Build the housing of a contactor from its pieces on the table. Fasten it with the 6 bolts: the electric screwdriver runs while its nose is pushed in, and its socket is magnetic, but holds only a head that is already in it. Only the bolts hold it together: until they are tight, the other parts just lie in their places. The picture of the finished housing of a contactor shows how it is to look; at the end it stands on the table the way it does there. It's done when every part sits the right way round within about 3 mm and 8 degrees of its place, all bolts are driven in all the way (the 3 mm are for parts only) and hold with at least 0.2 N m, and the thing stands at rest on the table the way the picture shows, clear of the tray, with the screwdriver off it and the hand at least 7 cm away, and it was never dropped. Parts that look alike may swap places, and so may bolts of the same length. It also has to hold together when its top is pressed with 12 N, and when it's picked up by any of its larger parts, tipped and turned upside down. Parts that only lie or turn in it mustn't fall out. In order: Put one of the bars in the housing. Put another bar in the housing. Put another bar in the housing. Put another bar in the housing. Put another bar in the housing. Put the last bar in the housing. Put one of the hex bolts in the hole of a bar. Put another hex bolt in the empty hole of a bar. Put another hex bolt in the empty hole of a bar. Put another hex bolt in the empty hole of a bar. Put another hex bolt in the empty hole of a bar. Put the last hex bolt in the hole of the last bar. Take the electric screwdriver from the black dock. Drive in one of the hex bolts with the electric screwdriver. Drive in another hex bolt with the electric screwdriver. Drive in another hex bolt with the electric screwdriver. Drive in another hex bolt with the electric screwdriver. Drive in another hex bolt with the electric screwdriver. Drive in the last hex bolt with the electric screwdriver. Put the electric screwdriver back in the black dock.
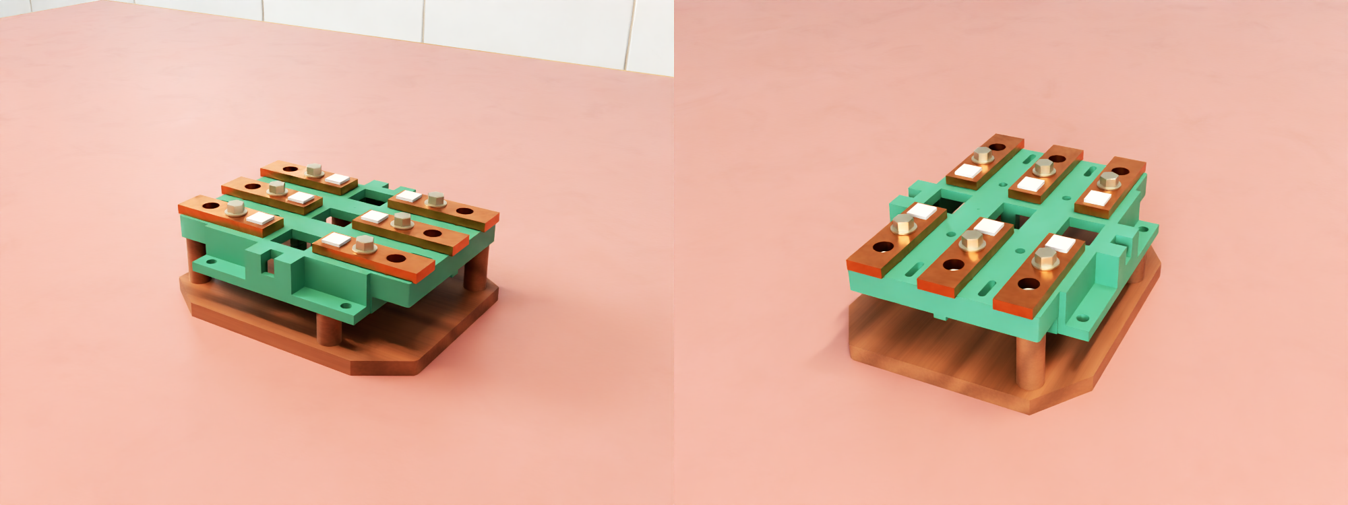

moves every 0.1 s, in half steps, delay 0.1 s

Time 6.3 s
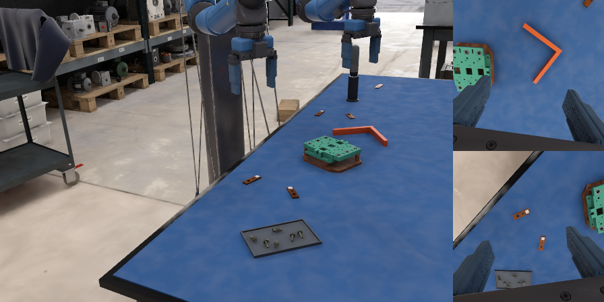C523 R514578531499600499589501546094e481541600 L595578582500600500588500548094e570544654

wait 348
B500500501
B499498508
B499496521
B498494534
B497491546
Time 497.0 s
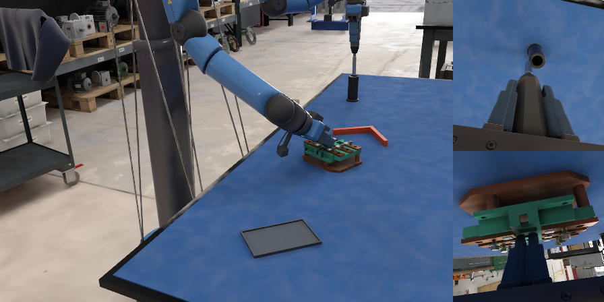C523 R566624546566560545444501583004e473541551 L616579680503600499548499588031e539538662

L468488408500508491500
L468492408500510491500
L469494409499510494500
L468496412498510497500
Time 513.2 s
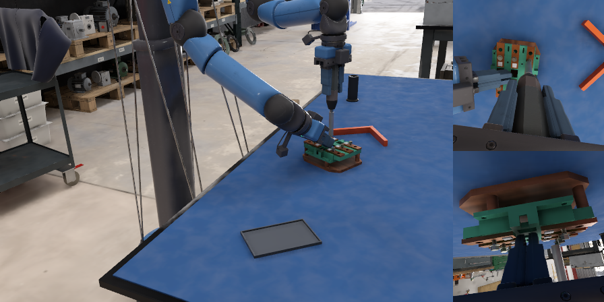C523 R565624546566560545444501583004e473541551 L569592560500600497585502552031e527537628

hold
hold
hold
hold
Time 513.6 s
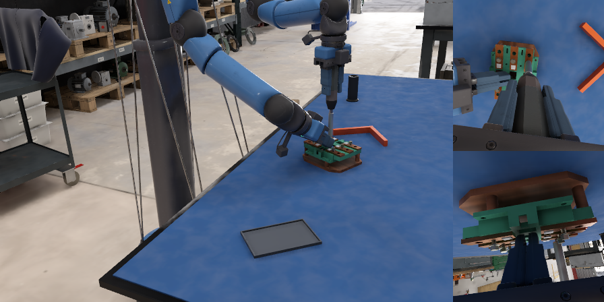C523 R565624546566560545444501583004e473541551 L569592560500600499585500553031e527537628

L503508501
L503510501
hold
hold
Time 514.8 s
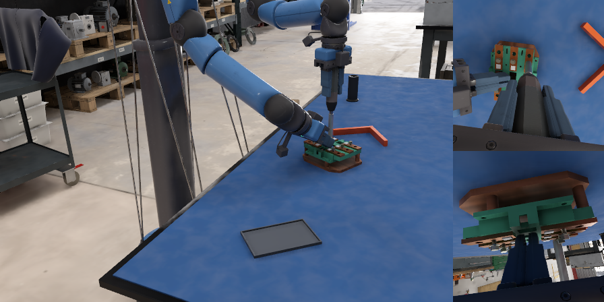C523 R565624546566560545444501583004e473541551 L569593560500600499585501553031e527537628

hold
L502510499
hold
hold
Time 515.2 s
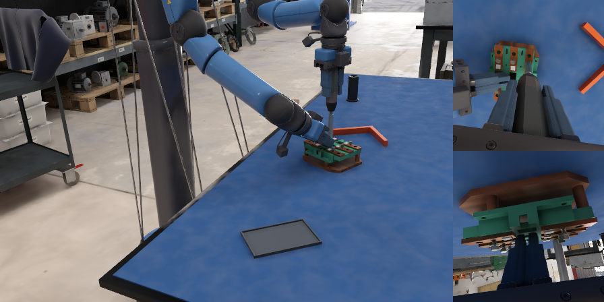C523 R565624546566560545444501583004e473541551 L569594560500600499585500553031e527537628

hold
hold
hold
hold
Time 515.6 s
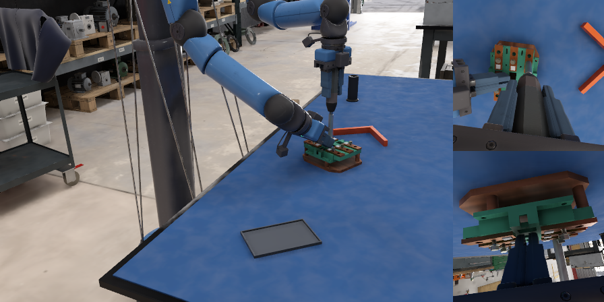C523 R565624546566560545444501583004e473541551 L569594560500600499585500553031e527537628

L501508502
hold
hold
hold
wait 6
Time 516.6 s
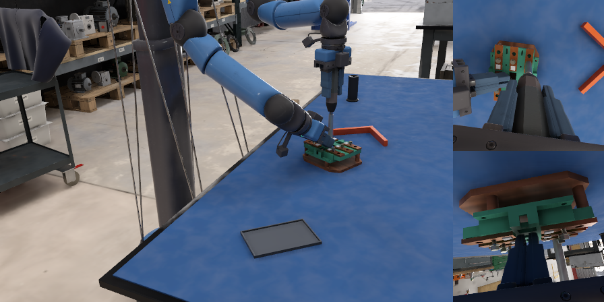C523 R565624546566560545444501583004e473541551 L569594560500600499585500553031e527537628

hold
hold
hold
hold
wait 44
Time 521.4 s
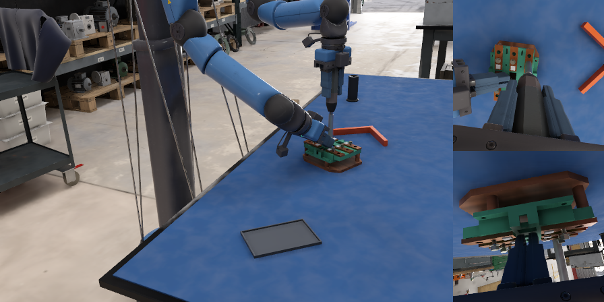C523 R565624546566560545444501583004e473541551 L569594560500600499585500553031e527537628

hold
hold
hold
hold
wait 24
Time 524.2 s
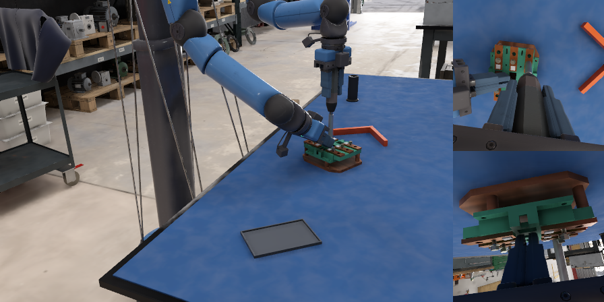C523 R565624546566560545444501583004e473541551 L569594560500600499585500553031e527537628

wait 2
L501506502
L501502502
L501496502
L500490500
L499482498
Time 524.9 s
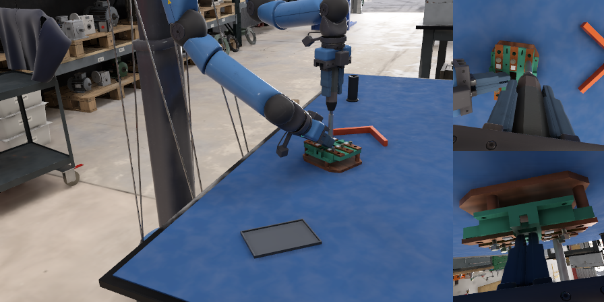C523 R566624545566560545444501583004e473541551 L569593560500600498585500553031e527537628

L494476494500500500500
L486478487
L477482483
L473486476497500499500
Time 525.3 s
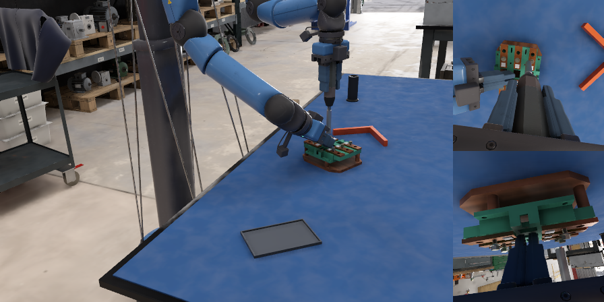C523 R566624546566560545444501583004e473541551 L567589559501600499585500553031e526537628

L471492473
L466498473501500502500
L466502476
L472504484503500501500
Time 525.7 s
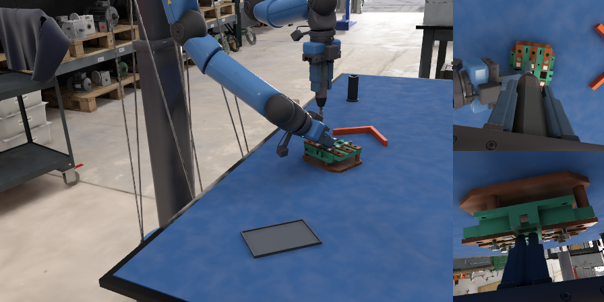C523 R565624546566560545444501583004e473541551 L560588553500600498585501553031e525537626

L482502489
L492502493
L498502497
hold
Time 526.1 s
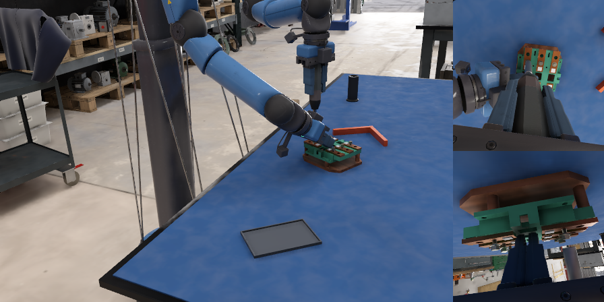C523 R565624546566560545444501583004e473541551 L556589551500600499585500553031e524537624

hold
hold
hold
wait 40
L502504499
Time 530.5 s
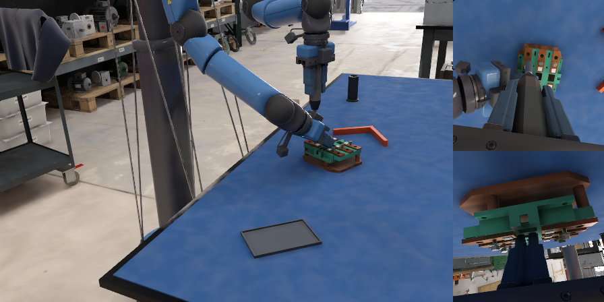C523 R565624546566560545444501583004e473541551 L556589551500600499585500553031e524537624

L502510499
L502512499
L502512499
L499512498
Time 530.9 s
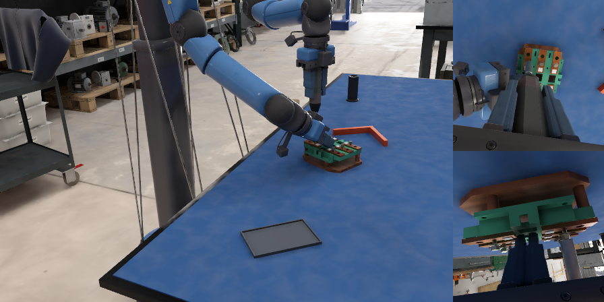C523 R565624546566560545444501583004e473541551 L556591551500600499585500553031e524537624

L500512500
hold
L500508500
L499510503
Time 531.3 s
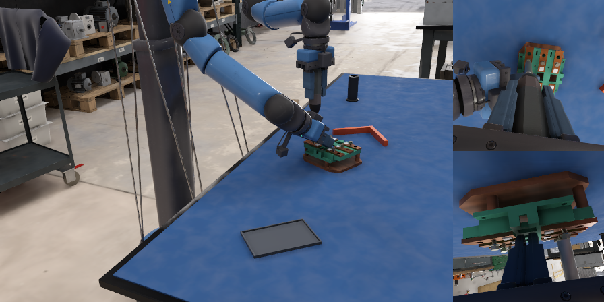C523 R565624546566560545444501583004e473541551 L556591550501600498585501553031e524537624

L502512503
hold
hold
hold
